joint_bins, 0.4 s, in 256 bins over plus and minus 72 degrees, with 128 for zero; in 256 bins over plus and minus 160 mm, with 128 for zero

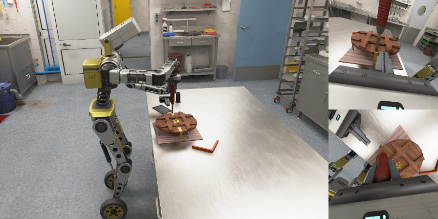R joints 87 18 -85 87 87 -94 9, 458 -30 247, 0 0 -100, 87 -50 0, 31. L joints 22 26 -34 71 -59 70 -99, 436 50 112, 0 -99 -10, -100 0 0, 2. Torso joints 455. Base. Camera 214 -1779 926, 10 90 -42, 99 -11 -1

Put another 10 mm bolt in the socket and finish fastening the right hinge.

133 122 132 126 132 123 132 0 128 128 128 128 128 128 128 1 128 128 128 128
